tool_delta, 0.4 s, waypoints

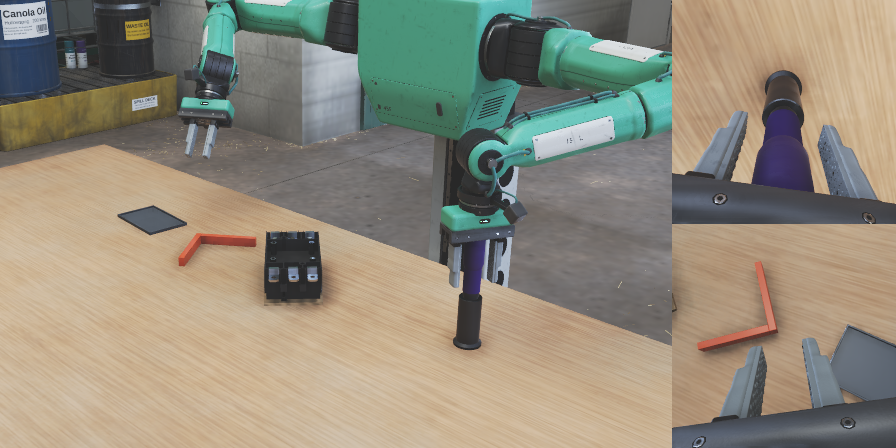R -296 542 1793, -14 75 -64, -98 0 22, 30. L 232 592 1272, 0 100 0, -96 0 -29, 58. Camera 1479, 0 37 93, 100 -1 0

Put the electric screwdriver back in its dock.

R500500500499500500500 L500500494499500501500
